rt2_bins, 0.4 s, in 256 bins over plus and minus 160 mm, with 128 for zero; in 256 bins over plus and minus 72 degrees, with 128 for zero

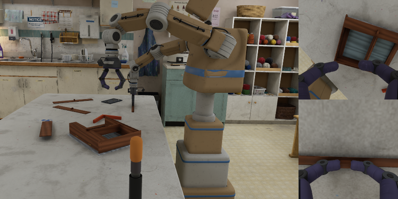R 404 -538 4, 1 1 -100, -1 100 1, 12, tips 0 -19 130, 0 9 131. L 496 219 274, -1 5 -100, 84 -54 -3, 32, tips 0 25 131, 0 -24 131. Base. Camera 396 1400 506, -6 -97 -23, -100 5 3

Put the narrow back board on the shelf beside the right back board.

0 127 131 159 128 128 130 255 128 128 128 128 128 128 128 128 128 128 128 128 189 128 128 128 128 128 128 128 128 128
